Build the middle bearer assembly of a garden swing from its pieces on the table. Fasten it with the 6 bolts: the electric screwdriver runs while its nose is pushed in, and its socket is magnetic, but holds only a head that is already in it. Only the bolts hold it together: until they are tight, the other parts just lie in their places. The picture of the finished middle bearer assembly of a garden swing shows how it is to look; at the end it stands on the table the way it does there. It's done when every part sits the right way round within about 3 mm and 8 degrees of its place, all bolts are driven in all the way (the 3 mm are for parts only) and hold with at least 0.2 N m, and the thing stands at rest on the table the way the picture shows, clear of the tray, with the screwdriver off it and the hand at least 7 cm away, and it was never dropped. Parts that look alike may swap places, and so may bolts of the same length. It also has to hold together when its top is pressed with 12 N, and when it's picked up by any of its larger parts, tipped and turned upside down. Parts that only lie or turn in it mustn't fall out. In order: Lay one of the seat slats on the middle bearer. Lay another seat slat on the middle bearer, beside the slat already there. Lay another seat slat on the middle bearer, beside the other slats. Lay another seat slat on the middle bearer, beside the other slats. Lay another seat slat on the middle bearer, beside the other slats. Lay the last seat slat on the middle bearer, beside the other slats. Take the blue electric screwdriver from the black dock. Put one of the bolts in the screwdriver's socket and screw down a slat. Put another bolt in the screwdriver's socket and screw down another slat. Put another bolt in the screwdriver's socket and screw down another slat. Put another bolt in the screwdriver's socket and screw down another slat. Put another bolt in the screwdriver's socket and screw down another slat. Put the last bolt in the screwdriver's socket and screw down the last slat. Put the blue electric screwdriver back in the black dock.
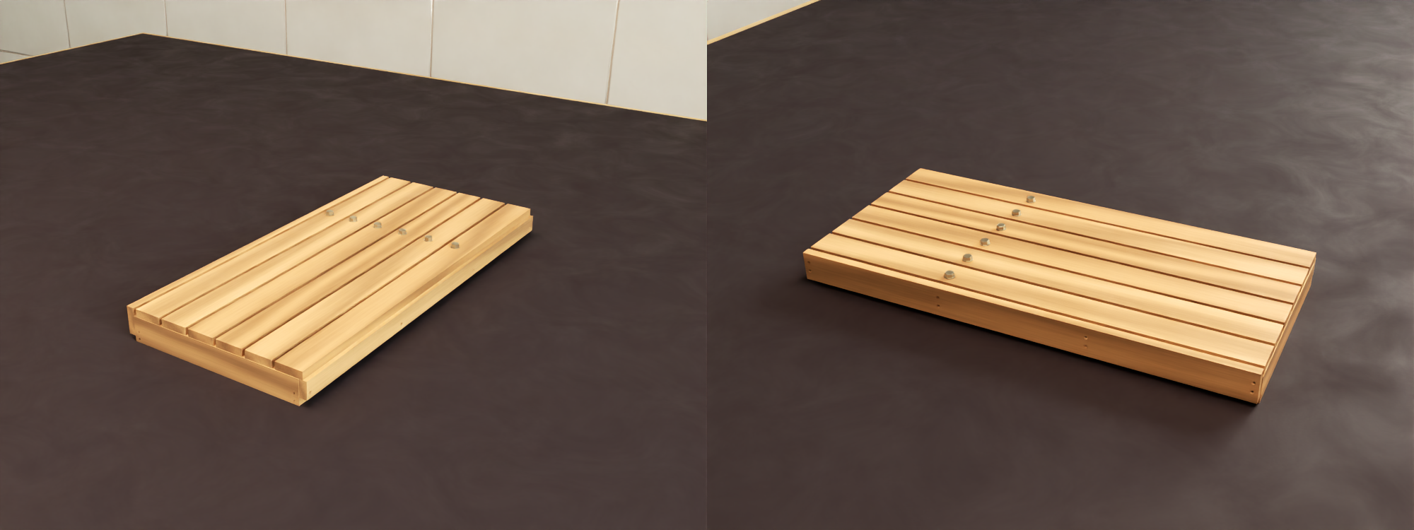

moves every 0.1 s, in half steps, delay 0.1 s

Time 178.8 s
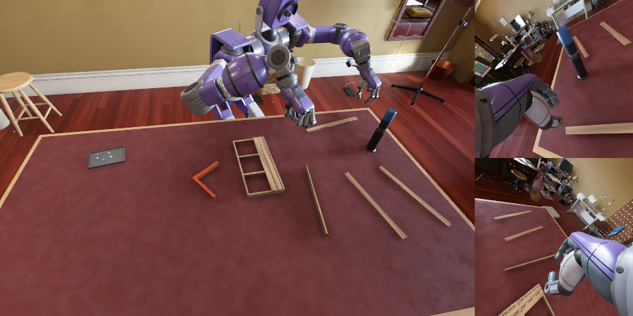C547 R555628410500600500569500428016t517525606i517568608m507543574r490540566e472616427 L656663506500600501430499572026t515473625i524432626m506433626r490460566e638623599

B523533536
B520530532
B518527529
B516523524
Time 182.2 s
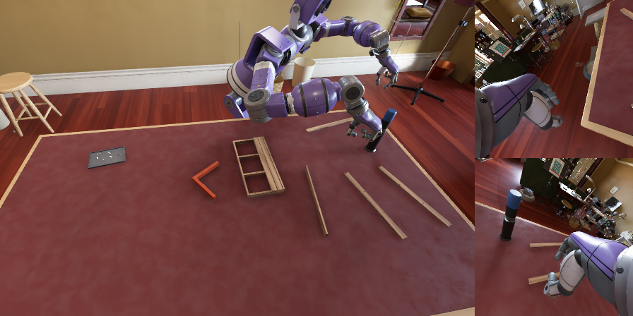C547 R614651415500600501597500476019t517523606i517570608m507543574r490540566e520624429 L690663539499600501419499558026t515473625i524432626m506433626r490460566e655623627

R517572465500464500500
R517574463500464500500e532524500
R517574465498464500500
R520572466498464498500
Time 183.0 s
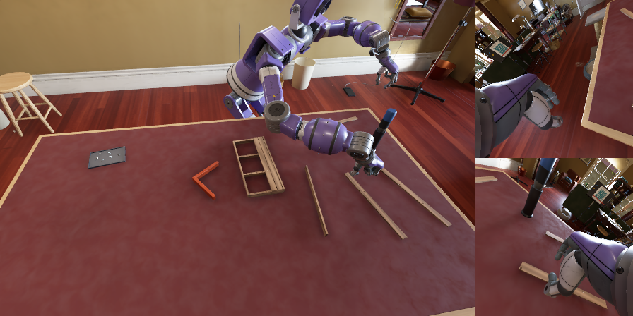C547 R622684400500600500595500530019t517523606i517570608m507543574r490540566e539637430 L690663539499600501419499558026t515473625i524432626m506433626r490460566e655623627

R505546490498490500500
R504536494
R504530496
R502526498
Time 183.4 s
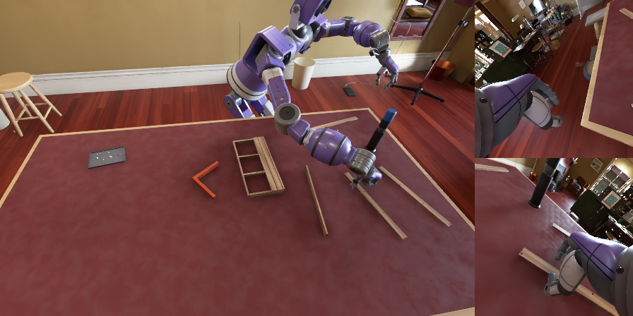C547 R624695397500600500592500539019t517523606i517570608m507543574r490540566e548641432 L690663539499600501419499558026t515473625i524432626m506433626r490460566e655623627

R500522500
hold
hold
R500500498
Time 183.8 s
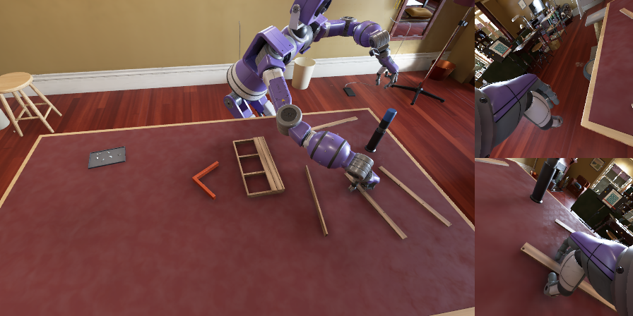C547 R624699397499600500592501539019t517523606i517570608m507543574r490540566e549642433 L690663539499600501419499558026t515473625i524432626m506433626r490460566e655623627

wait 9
R500502500
R500506500
hold
R498506500
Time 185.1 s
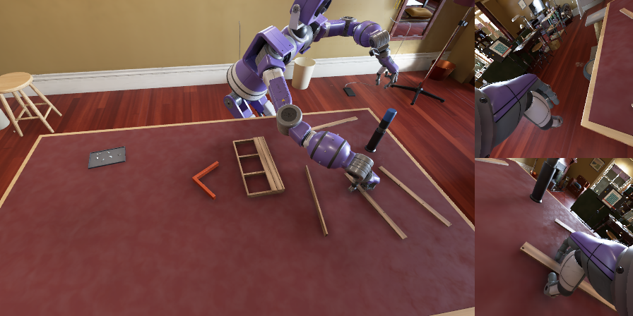C547 R624699396500600500592500538018t517523606i517570607m507543574r490540566e549642433 L690663539499600501419499558026t515473625i524432626m506433626r490460566e655623627

R498506500
Rt500504500i500496501
Rt501510500i501491501
R498506500t500502500i500499500
Rt501504498i501496498m500500498r500500498
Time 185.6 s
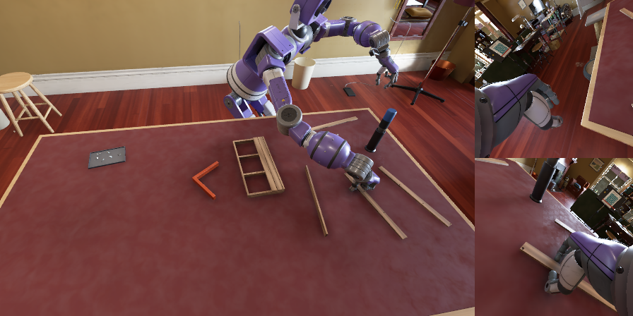C547 R624699397500600500592500538010t517529606i518564607m507543574r490540566e549642433 L690663539499600501419499558026t515473625i524432626m506433626r490460566e655623627

R498506500t501507497i501493497m500500497r500500497
Rt501509497i501491497m500500497r500500497
R500506500i501492498m500500497r500500497
Rt501509497i502491497m500500497r500500497
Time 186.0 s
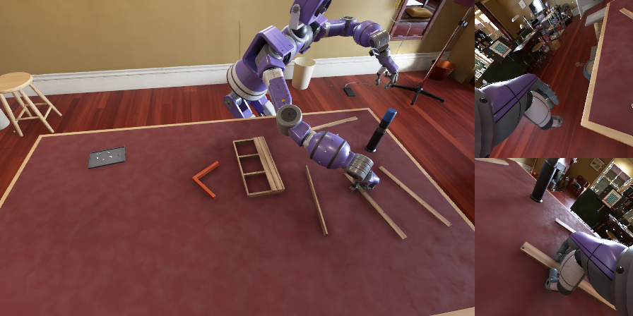C547 R624700397500600500592500538007t518531605i518563606m507543571r490540563e549642433 L690663539499600501419499558026t515473625i524432626m506433626r490460566e655623627

Rm500500497r500500497
Rt501510496m500500497r500500497
R498506500m500500497r500501497
Rm500500497
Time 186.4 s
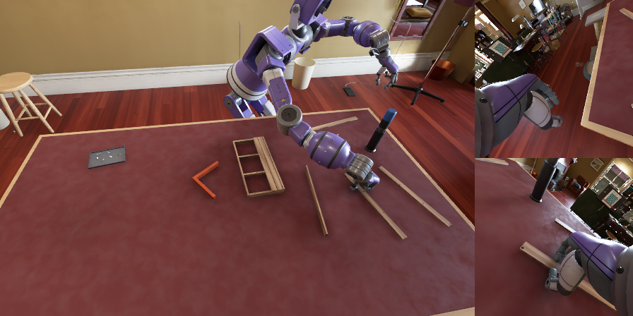C547 R624699396500600499592500538007t518531606i519563606m507543567r490540559e550642433 L690663539499600501419499558026t515473625i524432626m506433626r490460566e655623627

Rt500509496m500500497r500501498
Rm500501498r500501499
Rr500501499
Rm500501499r500501499
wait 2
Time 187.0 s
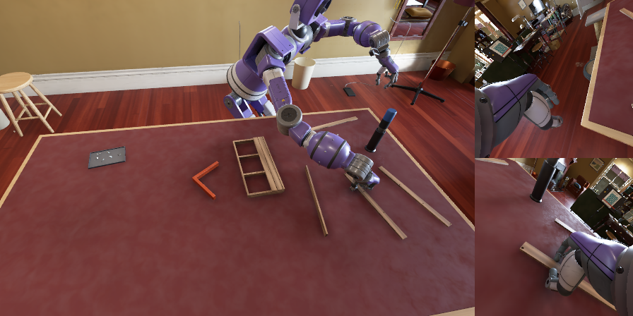C547 R624699396500600499592500538007t518532606i519563607m507545563r490543556e549642433 L690663539499600501419499558026t515473625i524432626m506433626r490460566e655623627

hold
R500502502
R498494504
R496480506496500500500
R491464513490502497500t501511495i501489495
R488458523488502495500
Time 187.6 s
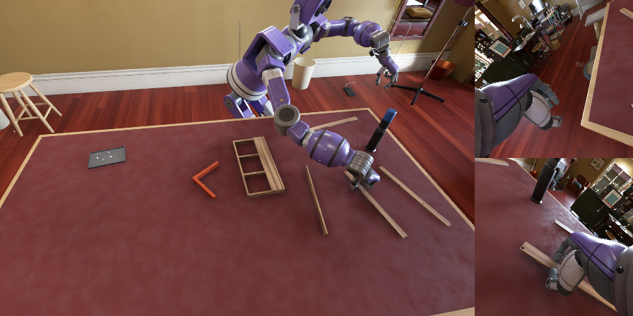C547 R624696397500600497592501538007t518532606i519563607m507545563r490543556e547642432 L690663539499600501419499558026t515473625i524432626m506433626r490460566e655623627

R486458527488500495500
R490464527488500495500
R494472521490502495500
R495484510t500511495
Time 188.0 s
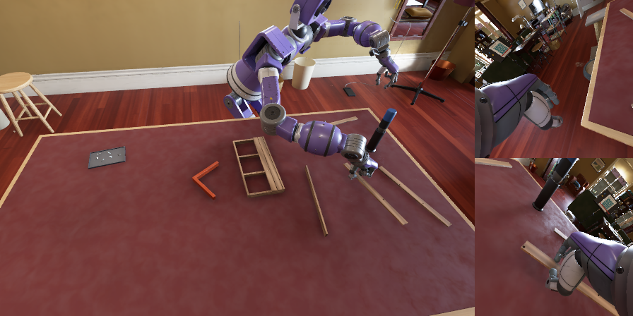C547 R621688403503599487593502537007t518531606i518563607m507545563r490543556e534640431 L690663539499600501419499558026t515473625i524432626m506433626r490460566e655623627

R498494504
hold
hold
hold
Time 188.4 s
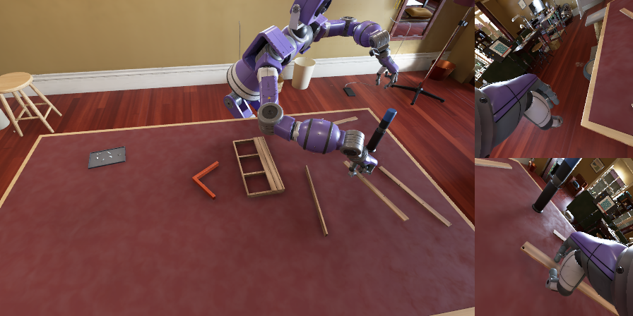C547 R621686403504599486593501537007t518531606i518563607m507545563r490543556e531639430 L690663539499600501419499558026t515473625i524432626m506433626r490460566e655623627

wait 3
R500498502 L500498498t500501500i500499500m500499500
R503490508504506496500 L495490490494496506500
R507480516511512491500 L491480481487492513500t500501500
R514470523517518489500 L486472475481488517500
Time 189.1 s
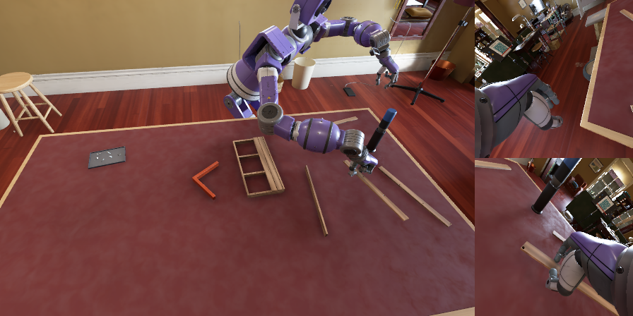C547 R621685404505599487594499535007t518531606i518563607m507545563r490543556e530639430 L690662538497600499418498557027t515474625i524432626m506432626r490460566e656623626

R520460529521524486500 L484466473476484522500
R522458532523524486500 L482464471476484526500
R523458534523524486500 L480460467476484526500
R521462535525524488500e486490499 L479462465478486526500
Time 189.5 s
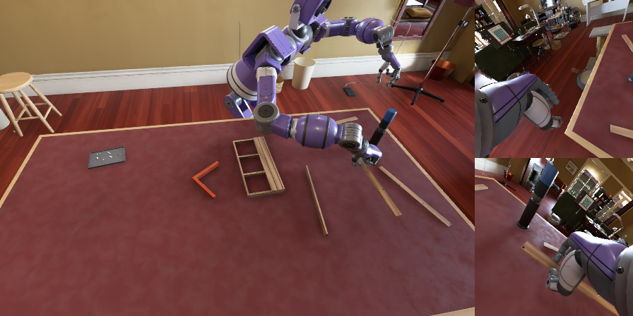C547 R626677411514599501597486518007t518531606i518563607m507545563r490543556e527638430 L685655531482597482413493548028t515474625i524432626m506432626r490460566e657622625

R518462533525524488500 L482464467478486528500
R518462533525524488500 L481464465478486530500
R516466533527522490500 L479466465480486528500
R518464533527522492500 L479466463480486528500
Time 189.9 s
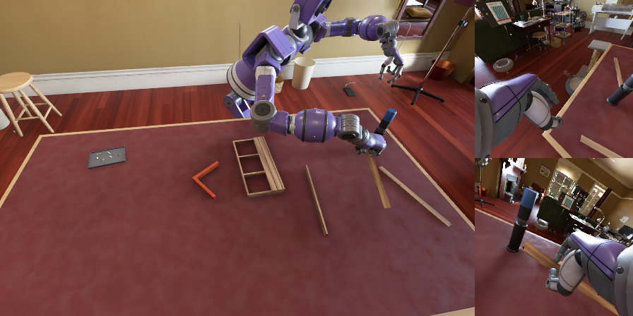C547 R630669419524596516597476496007t518531606i518563607m507545563r490543556e524637430 L680646523465586463410482541028t515474625i524432626m506432626r490460566e658622622

R520460533528522494500 L479466463480488530500
R520460533528522494500 L479466463482488531500
R518464531530522494500 L479468463482490531500
R516462531530522494500 L479470463482490531500
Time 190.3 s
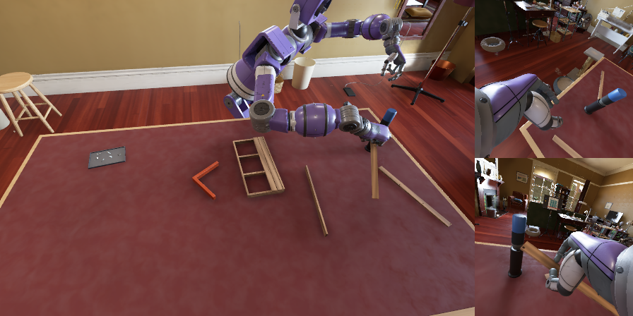C547 R635660427533589530593474474007t518531606i518563607m507545563r490543556e524636430 L675638514452570447412467535028t515474625i524432626m506432626r490460566e661623617

R516460533530520496500 L479470465482490531500e507500487
R518460533532520498500e508492497 L482470467482492531500
R520458533532520498500 L484466467482492533500
R520458531530518498500 L481466465482492533500
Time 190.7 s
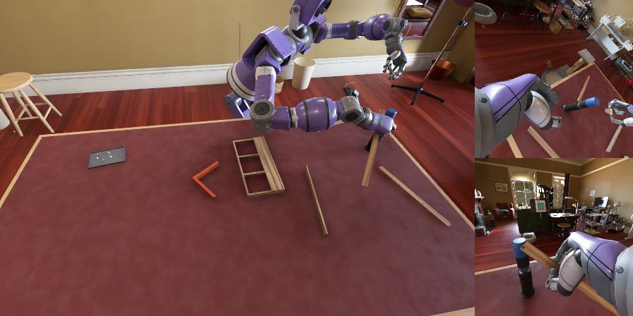C547 R639651434542579544587480454007t518531606i518563607m507545563r490543556e525635430 L670630506441549436420451535028t515474625i524432626m506432626r490460566e662623614

R518462531532516500500 L477468464482494533500
R520462533532516500500 L477464462485496535500
R520466533532516502500 L477466464486496533500
R520466533534516501500 L482474471486496527500
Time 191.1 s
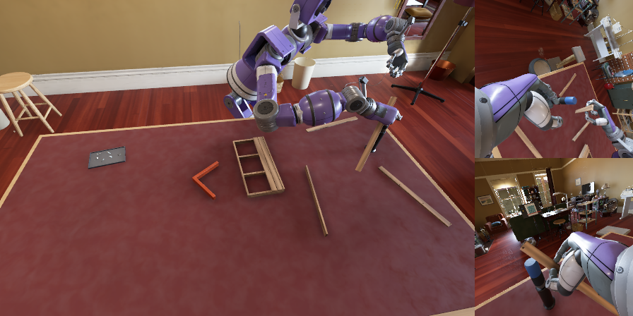C547 R644642442549567556579492440007t518531606i518563607m507545563r490543556e528635430 L665621497435525428434436538028t515474625i524432626m506432626r490460566e664625609

R518464533534514501500 L487482483490498521500
R519464535534512503500 L493490492
R519464535534512503500 L500498498498500502500
R519464537534512503500
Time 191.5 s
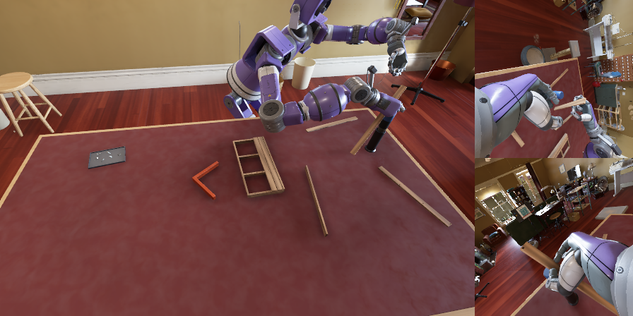C547 R648633450555552566572511432007t518531606i518563607m507545563r490543556e534635429 L662616493433509426444429542028t515474625i524432626m506432626r490460566e664627606

R519466537534510505500 L500500500
R519464537536508505500
R518462533534508503500
R518462533534506505500e532492502
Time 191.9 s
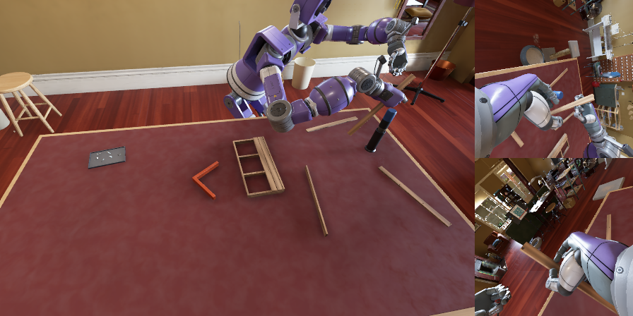C547 R653625458559534573566532432007t518531606i518563607m507545563r490543556e541635430 L662616493434508426444429542028t515474625i524432626m506432626r490460566e664627606

R521462537536504505500
R521466537536504505500
R521464535534504505500
R521464537535502507500
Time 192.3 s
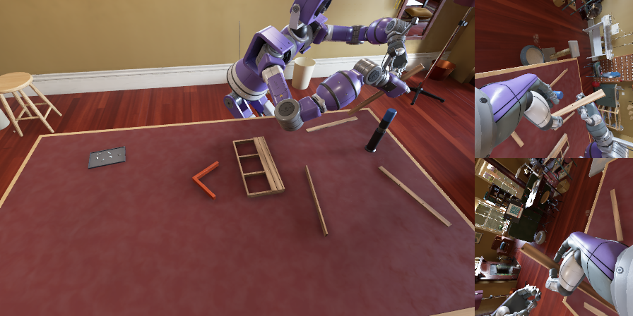C547 R657616466561516578562552441007t518531606i518563607m507545563r490543556e549634431 L662616493434509426444429542028t515474625i524432626m506432626r490460566e664627606

R519466535535500507500
R516474527528500504500
R511482519520500503500
R507488512512500501500
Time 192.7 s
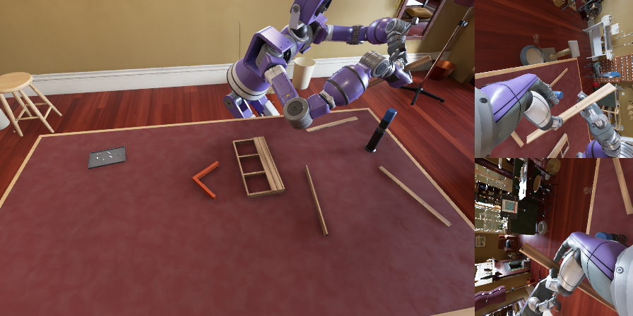C547 R661608473561499579558568455007t517531606i518563607m507545563r490543556e557634433 L662616493434509426444429542028t515474625i524432626m506432626r490460566e664627606

R502496504
hold
hold
hold
hold
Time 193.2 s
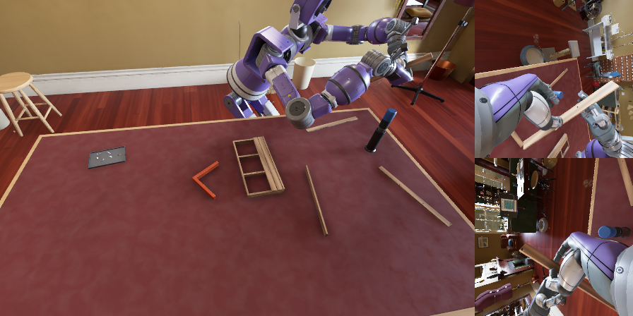C547 R662606475561495579558570459007t517531606i518563607m507545563r490543556e558634433 L662616493434509426444429542028t515474625i524432626m506432626r490460566e664627606

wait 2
B499499499
B496496494
B490490486
R496498498 B483484478
R494498498500500500500 B477479470
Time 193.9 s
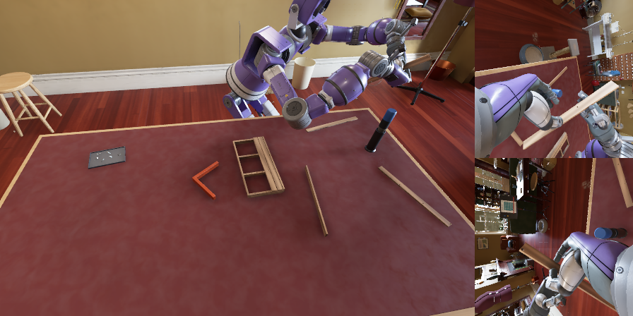C547 R659607472563496578557570458007t517531606i518563607m507545563r490543556e553634432 L659616490432508427445429544028t515474625i524432626m506432626r490460566e663627603

B472474463
B469471459
B467469456
B465468453
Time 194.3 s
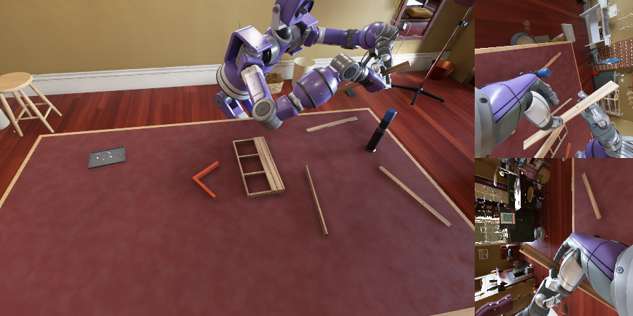C547 R632606459571496571552570452007t517531606i518563607m507545563r490543556e524634431 L634616476425509435450429549028t515474625i524432626m506432626r490460566e651627589

B464467452
Ri502489494 B465468454
B468470457
B471474462
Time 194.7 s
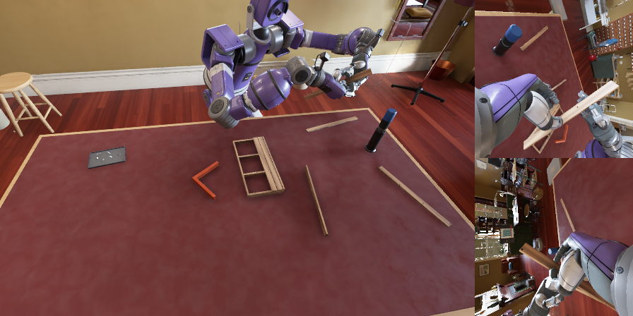C547 R596606445580495560545570445007t517531606i518563607m507545563r490543556e484634433 L600616462416509447457429556028t515474625i524432626m506432626r490460566e633627571

B475477467
B481482473
B488488482
B493493491
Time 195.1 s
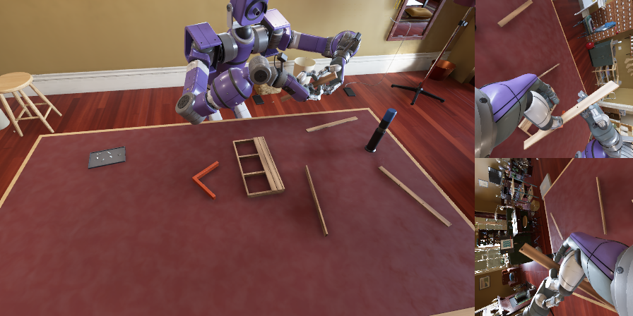C547 R568606439586495551539570440007t517531606i518563607m507545563r490543556e457634438 L574616456411509456463429560028t515474625i524432626m506432626r490460566e619627560

B498497497
B499496496
B497491490
B495485485
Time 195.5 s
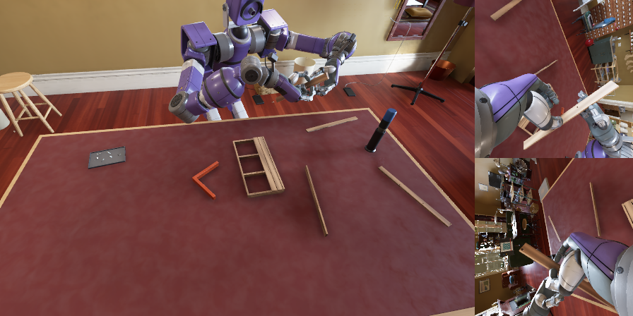C547 R564606438587496549537570440007t517531606i518563607m507545563r490543556e451634439 L570616454410508457464429561028t515474625i524432626m506432626r490460566e616627558

B493480480
B491476476
B490472472
B489469470
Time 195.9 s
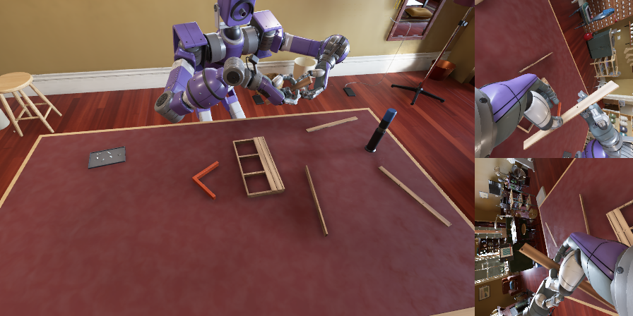C547 R548607432590496544534570438007t517531606i518563607m507545563r490543556e436634440 L556616448408508463468429563028t515474625i524432626m506432626r490460566e608627548

B488466466
B488465465
B487464464
B487465464
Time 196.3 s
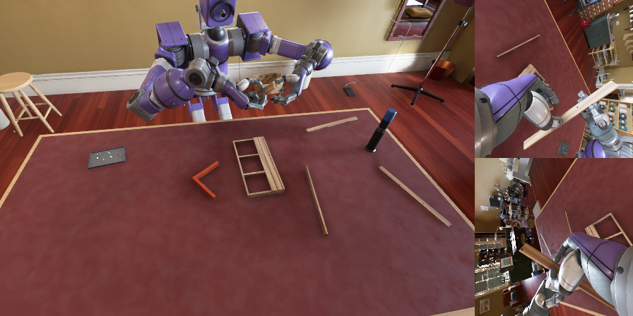C547 R519606423594496535527570435007t517531606i518563607m507545563r490543556e409634443 L529616439404509472475429566028t515474625i524432626m506432626r490460566e591627533

B487465464
B488467466
B489468468
B490471471
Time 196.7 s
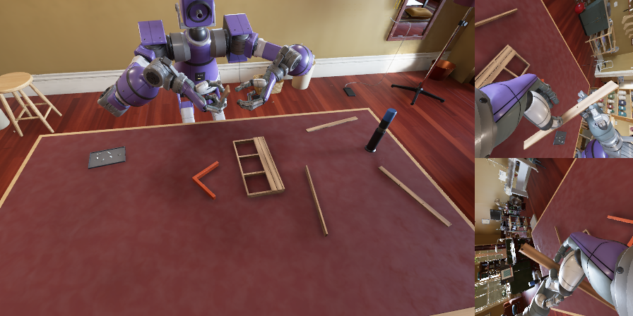C547 R488606418597496524520570432007t517531606i518563607m507545563r490543556e381634449 L499616432402509483482429568028t515474625i524432626m506432626r490460566e571627519

Rt500510495 B491475474
B492479478
B494483482
B496487487
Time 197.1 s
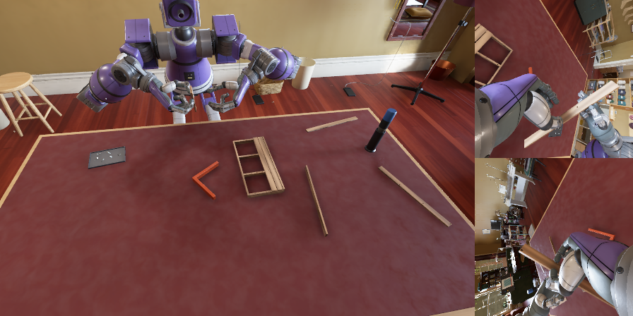C547 R464606416599496516515570430007t517531606i518563607m507545563r490543556e360634456 L476616429401509491488429569028t515474625i524432626m506432626r490460566e556627510

B498492492
hold
hold
hold
